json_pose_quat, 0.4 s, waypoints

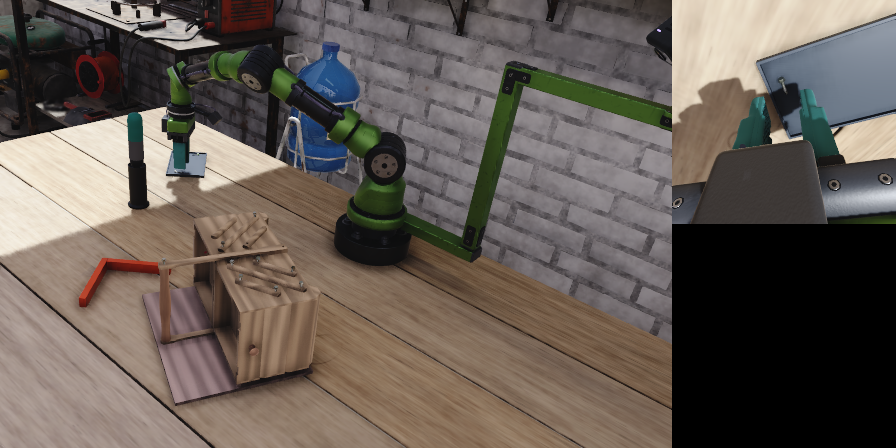R 105 -536 38, 1 0 -100, -78 -63 -1, 29. Camera 1016 626 708, -71 -51 -49, -63 77 12
{"arm": {"position": [0.105, -0.536, 0.038], "rotation": [0.004, -0.903, 0.430, -0.003], "gripper": 0.029}}

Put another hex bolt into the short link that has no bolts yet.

{"arm": {"position": [0.111, -0.546, 0.021], "rotation": [0.001, -0.931, 0.364, -0.002], "gripper": 0.009}}
